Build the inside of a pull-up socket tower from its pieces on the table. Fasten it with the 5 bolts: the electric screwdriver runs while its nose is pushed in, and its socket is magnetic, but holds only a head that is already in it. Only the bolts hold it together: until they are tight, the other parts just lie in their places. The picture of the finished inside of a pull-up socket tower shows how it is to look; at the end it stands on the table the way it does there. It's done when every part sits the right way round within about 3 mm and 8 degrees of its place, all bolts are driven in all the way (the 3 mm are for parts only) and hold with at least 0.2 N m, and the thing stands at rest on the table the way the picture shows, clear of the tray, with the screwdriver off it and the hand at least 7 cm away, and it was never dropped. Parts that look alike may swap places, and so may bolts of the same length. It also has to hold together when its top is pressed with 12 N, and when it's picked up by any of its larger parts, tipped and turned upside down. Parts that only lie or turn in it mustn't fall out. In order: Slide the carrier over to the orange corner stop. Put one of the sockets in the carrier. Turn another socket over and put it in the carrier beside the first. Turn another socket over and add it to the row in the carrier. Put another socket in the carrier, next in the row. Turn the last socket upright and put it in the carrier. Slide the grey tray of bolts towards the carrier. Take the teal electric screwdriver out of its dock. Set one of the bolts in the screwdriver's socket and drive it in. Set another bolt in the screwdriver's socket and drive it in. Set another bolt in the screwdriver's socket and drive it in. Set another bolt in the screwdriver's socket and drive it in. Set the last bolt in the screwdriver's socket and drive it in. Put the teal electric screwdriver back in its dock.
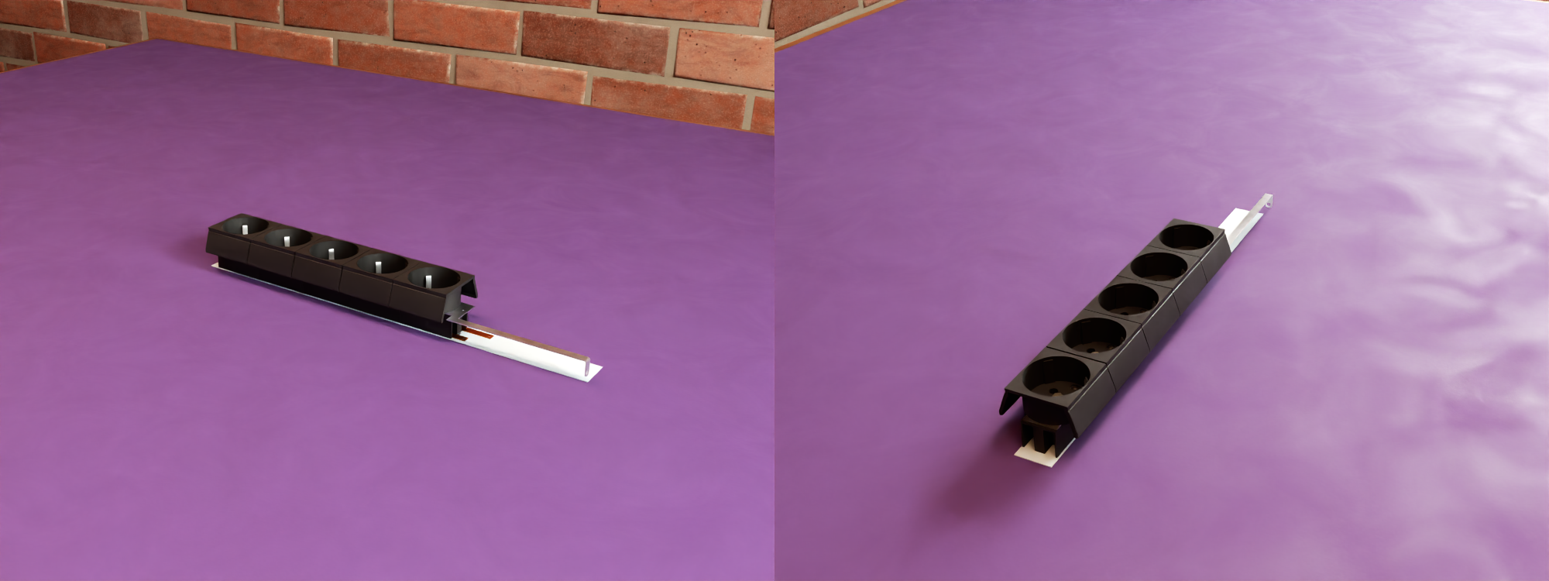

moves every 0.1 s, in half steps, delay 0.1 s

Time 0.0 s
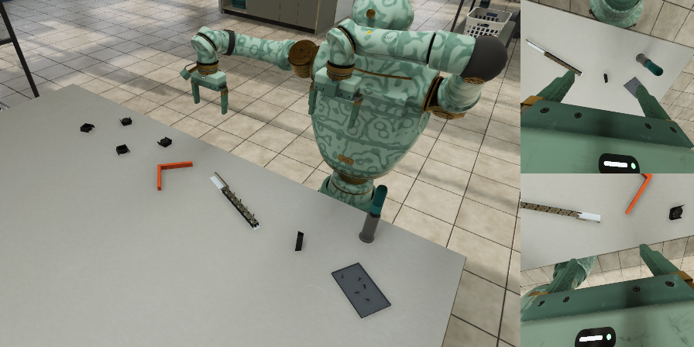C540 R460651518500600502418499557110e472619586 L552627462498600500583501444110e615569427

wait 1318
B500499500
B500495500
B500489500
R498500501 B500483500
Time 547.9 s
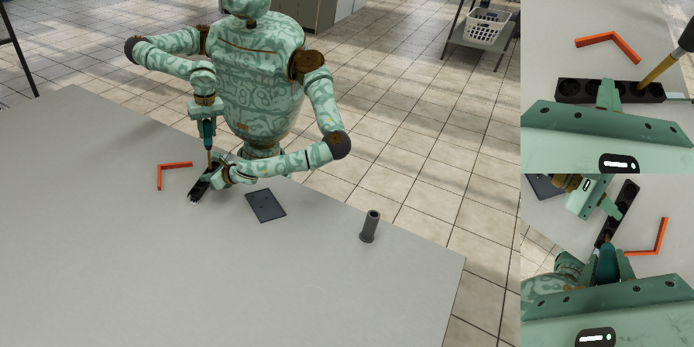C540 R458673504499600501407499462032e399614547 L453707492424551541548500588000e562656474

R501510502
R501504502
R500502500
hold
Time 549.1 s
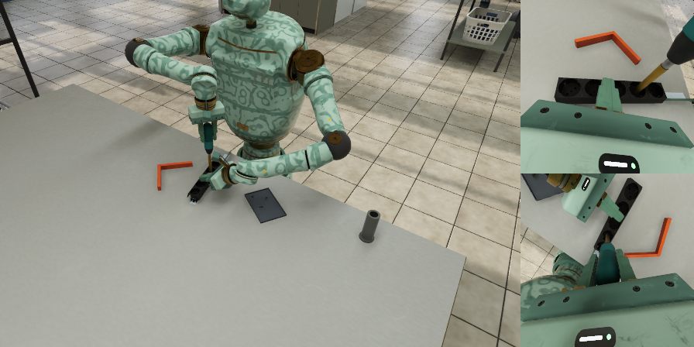C540 R459676504499600500407499462032e400616546 L453707492424550541548500588000e562656474

R497498500
R499496498
R502498499
hold
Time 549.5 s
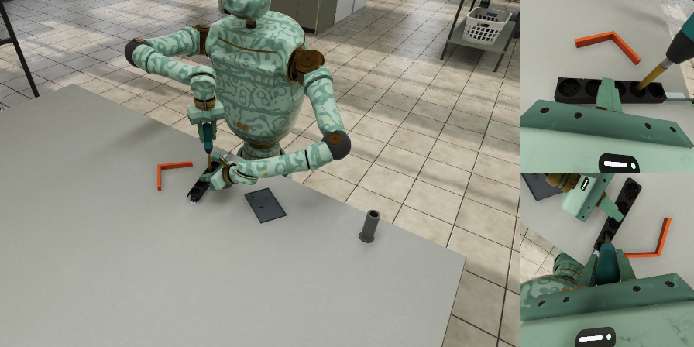C540 R458675504499600501407499462032e399616547 L453707492424550541548500588000e562656474

R501500502
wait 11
R500500500
R500502500
R498504501
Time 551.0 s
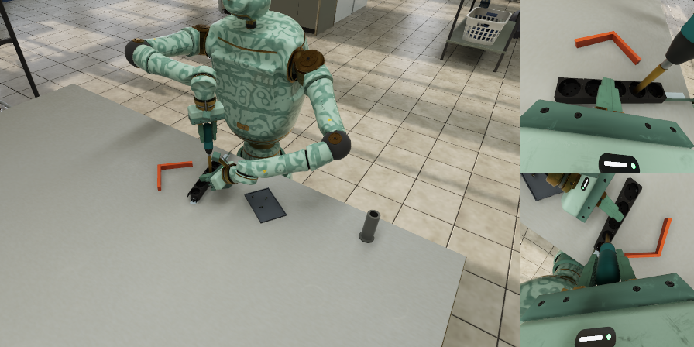C540 R458676504499600501407499462032e399616547 L453707492424550541548500588000e562656474

R498504501
R500506500
R501508502
R501508502
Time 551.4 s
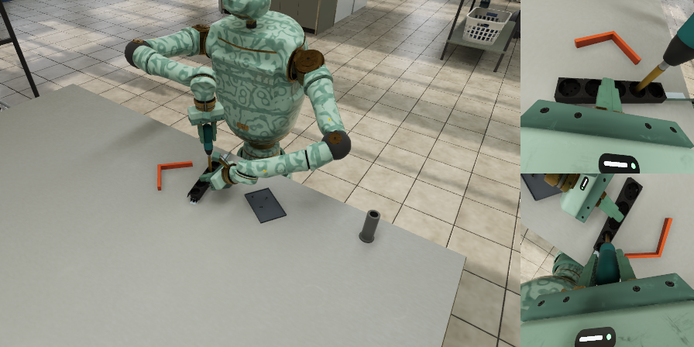C540 R458677504499600501407499462032e399617547 L453707492424551541548500588000e562656474

hold
R498508501
hold
hold
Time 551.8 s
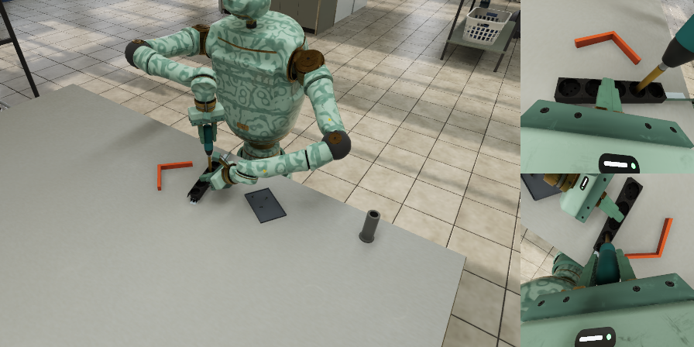C540 R458677504499600500407499462032e399617547 L453707492424551541548500588000e562656474

R500506500
hold
hold
hold
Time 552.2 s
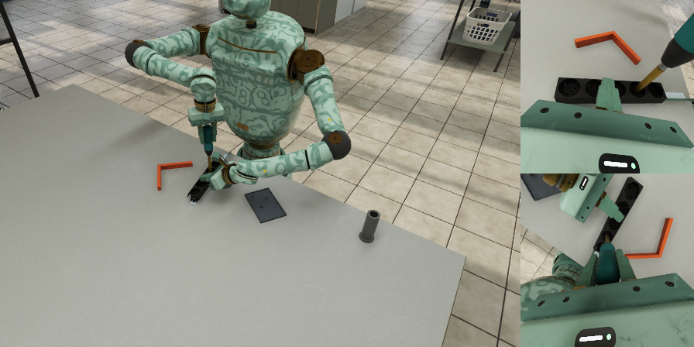C540 R458677504499600500407499462032e399618547 L453707492424551541548500588000e562656474

hold
R501508502
hold
hold
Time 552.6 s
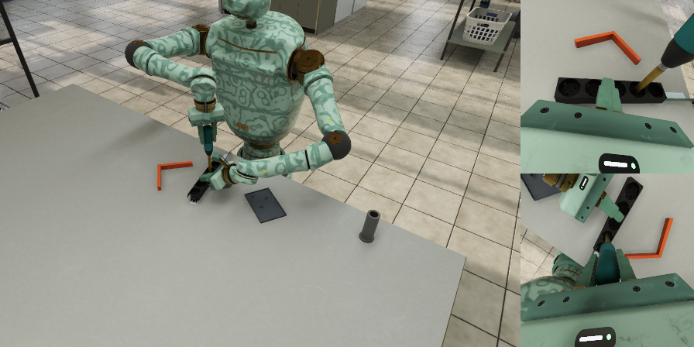C540 R458678504499600500407499462032e399618546 L453707492424551541548500588000e562656474

hold
hold
hold
hold
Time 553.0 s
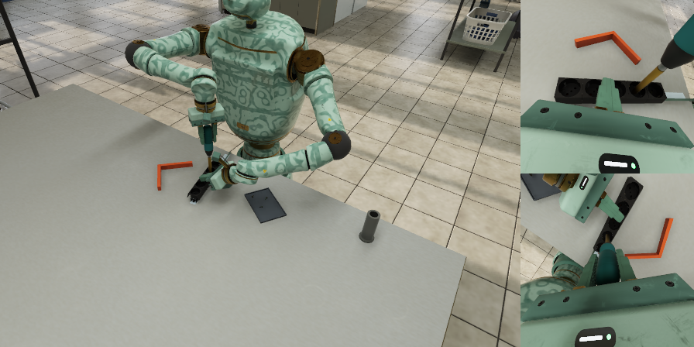C540 R458678504499600500407499462032e399618546 L453707492424551541548500588000e562656474

hold
R500508500
hold
hold
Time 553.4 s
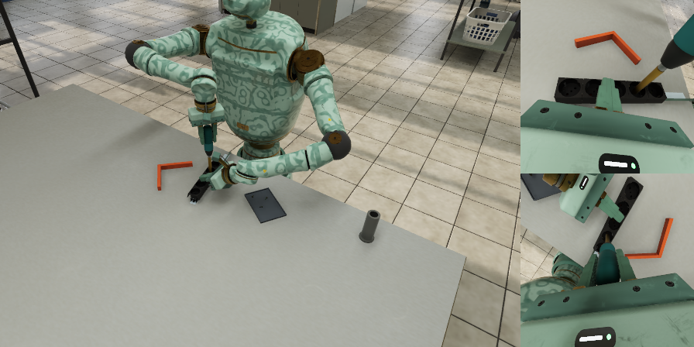C540 R458678504499600500407499462032e399618546 L453707492424551541548500588000e562656474

hold
hold
hold
hold
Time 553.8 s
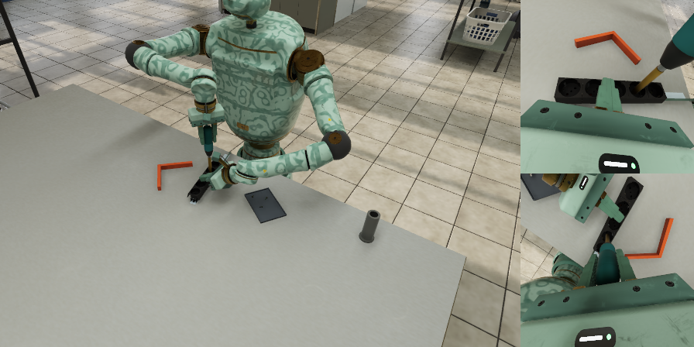C540 R458678504499600500407499462032e399618546 L453707492424551541548500588000e562656474

hold
hold
hold
hold
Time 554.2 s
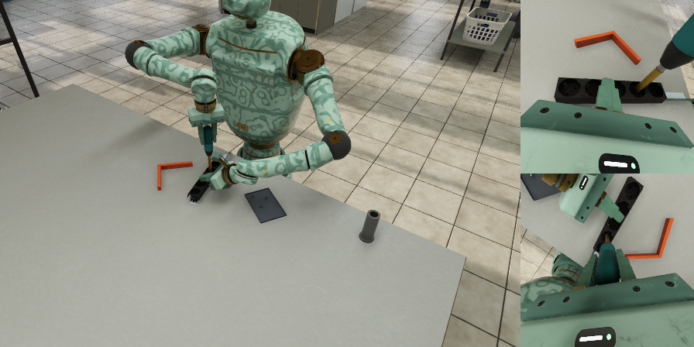C540 R458678504499600501407499462032e399618546 L453707492424551541548500588000e562656474

hold
hold
hold
hold
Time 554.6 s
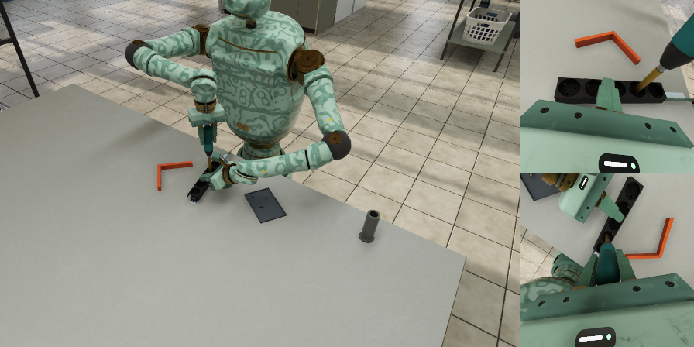C540 R458678504499600501407499462032e399618546 L453707492424551541548500588000e562656474

hold
hold
R500508500
hold
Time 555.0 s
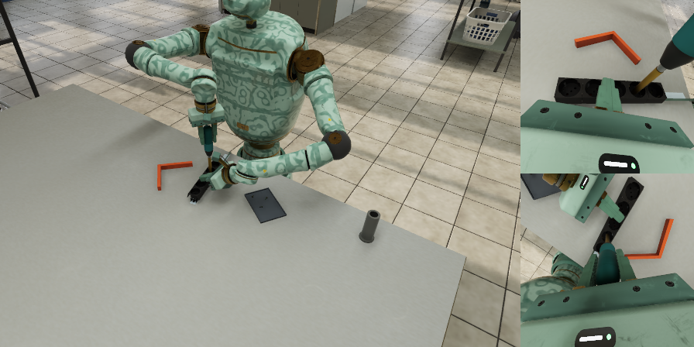C540 R458678504499600500408499462032e399618546 L453707492424551541548500588000e562656474

R500506503
hold
hold
R500506500
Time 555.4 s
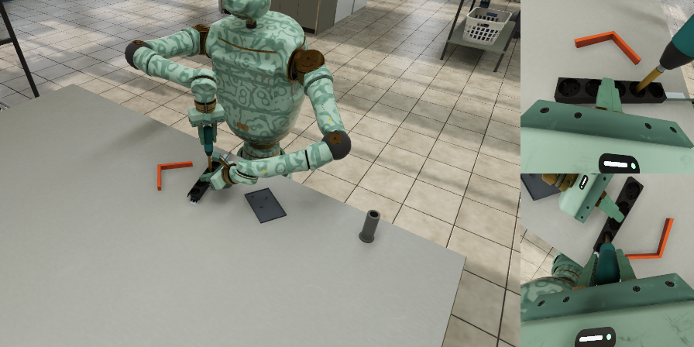C540 R458678504499600500407499462032e399618547 L453707492424551541548500588000e562656474

R500502500
R500496500
hold
R500500500
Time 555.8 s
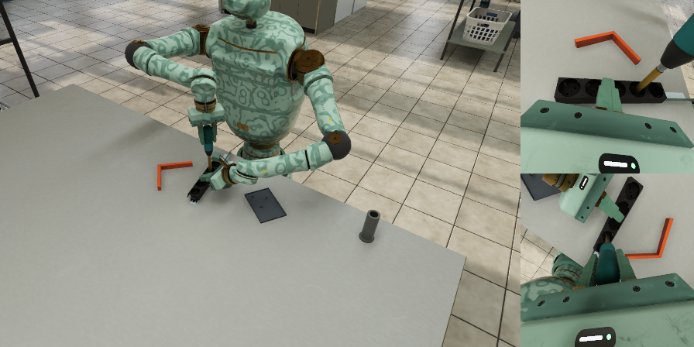C540 R458678504499600500407499462032e399617546 L453707492424551541548500588000e562656474

hold
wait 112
R500498500
R501494502
R501488502
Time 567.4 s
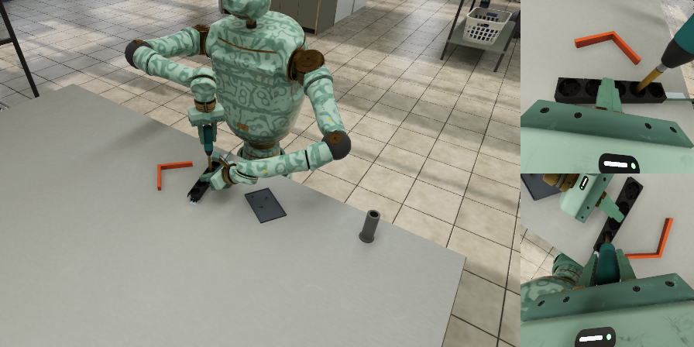C540 R458678504499600501407499462032e399617546 L453707492424550541548500588000e562656474

R501482502
R500478500
R498476501
R498462501e500482503
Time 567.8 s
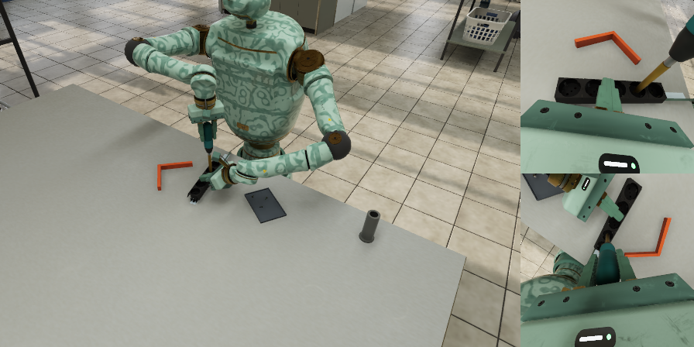C540 R458674504499600501407499462032e399615547 L453707492424550541548500588000e562656474

R501444502
R512428493 L506500501
R527422486 L510490497
R544428476 L525472486
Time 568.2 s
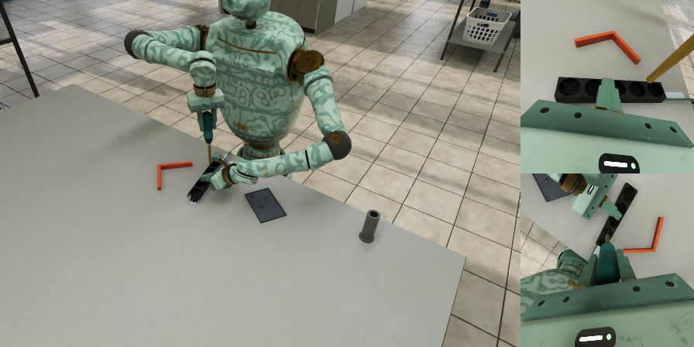C540 R460662503499600501407500462032e400609547 L453707492425551541548500588000e562656473

R555444470 L539454475
R550464473 L559452465487506503500
R534478481 L570460460470518503500
R517488492 L567478463448532502500
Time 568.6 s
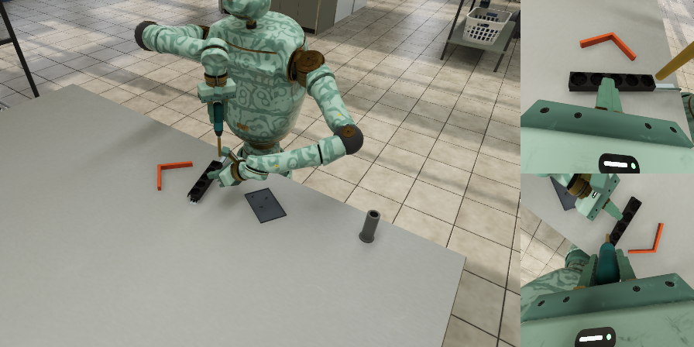C540 R470652498499600501407499462032e411600543 L463698486425553540551506586000e570651473

L553500474433546502514
L544512478426556502513
L544514481427560501500
L544512481430564498500
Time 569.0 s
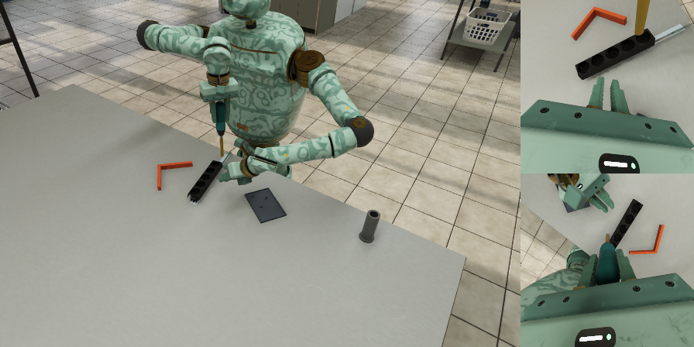C540 R471652497499600501407499462032e414600542 L474699480437570534574542552013e577644474

R501498502 L544512481434568496500
L544512481439570494500e498480497
L545512480443572491500
L546512482446576489500
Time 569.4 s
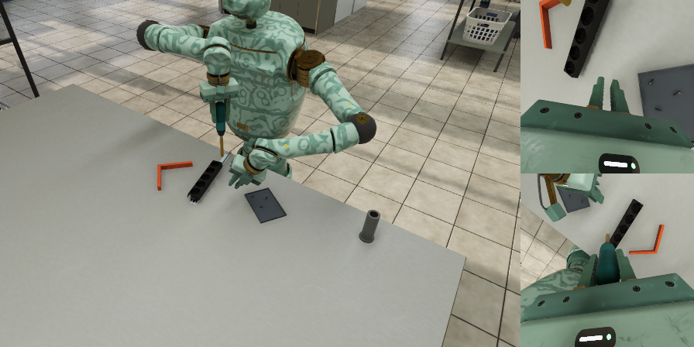C540 R471652497499600501407499462032e414600542 L483701476453585524586550489013e578641474

L548514483450580488500
L546512482455582484500
L548510483460582481500
L546508482466584479500
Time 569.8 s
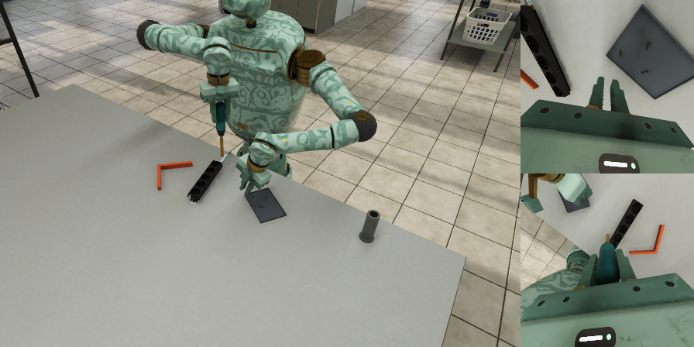C540 R471652497499600501407499462032e414600542 L493704471473595513564528429013e577639473

L545510480469584476500
L539520482476578476500
L533534487484564479500
L522538493492540486500
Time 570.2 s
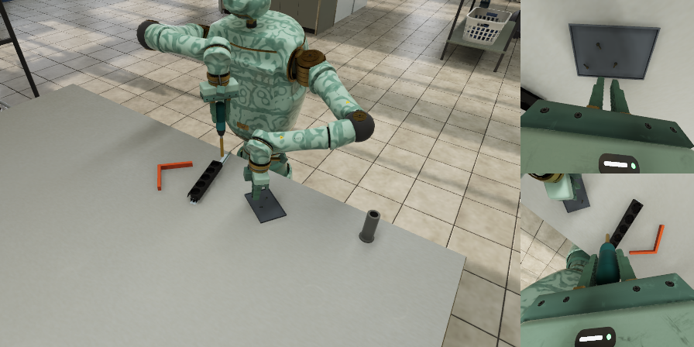C540 R471652497499600501407499462032e414599542 L502707467493600503516504401013e575638472

L510534497495518494500
L502520499
hold
hold
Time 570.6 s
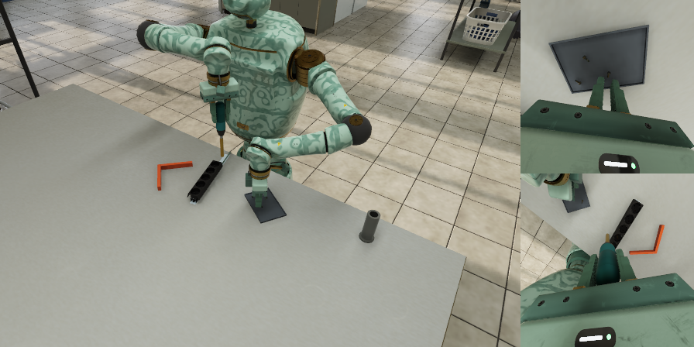C540 R471652497499600501407499462032e414599542 L504713466498600500503500400013e574641472

hold
L501500502
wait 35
L498504501
L497512500
L500516500
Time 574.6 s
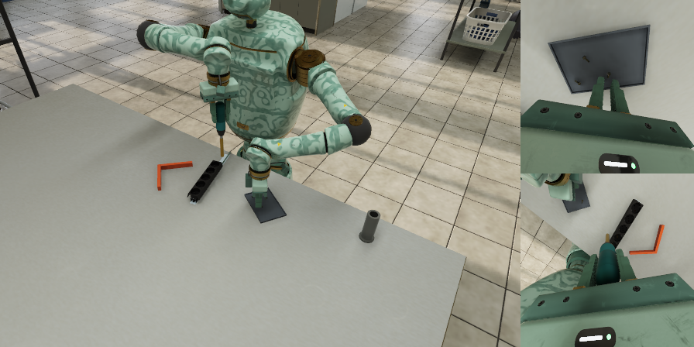C540 R471652497499600501407499462032e414599542 L504714466498600500503500400013e574642472

L501514502
L501510502
L501506502
L500502500
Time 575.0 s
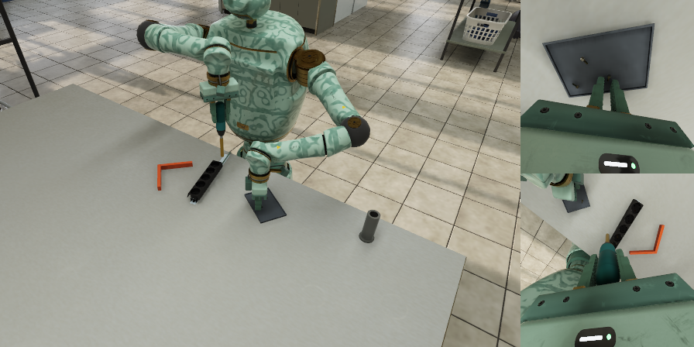C540 R471652497499600501407499462032e414599542 L504717466498600500503500400013e573643473

L500500500
L500500500500500500487
hold
hold
L500500503
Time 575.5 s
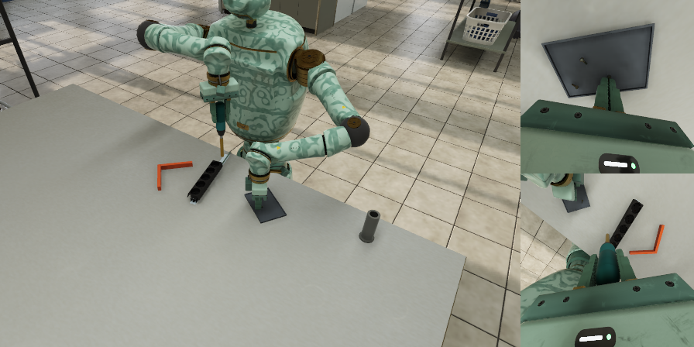C540 R471652497499600501407499462032e414599542 L504717466498600500503500400002e573643473

hold
hold
hold
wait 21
L501492502
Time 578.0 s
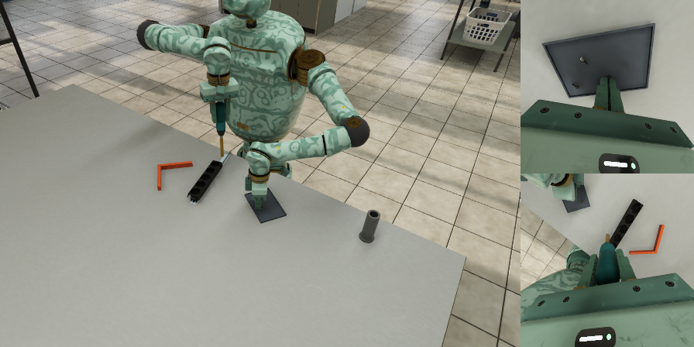C540 R471652497499600501407499462032e414599542 L504717466498600500503500400002e573643473

L500480500
L497456502502492503500
L492432509505478509500
L485434519514458517500
